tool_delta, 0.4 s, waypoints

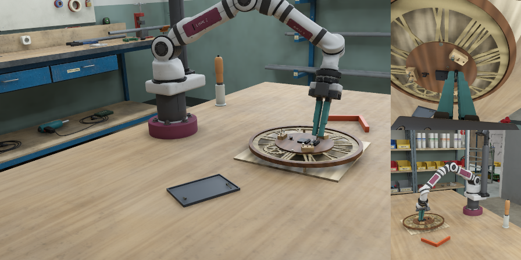R 324 371 1038, -22 93 -29, 80 0 -60, 6. Camera 428, -2 31 95, 100 6 0

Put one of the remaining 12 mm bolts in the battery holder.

R501501503500500500494
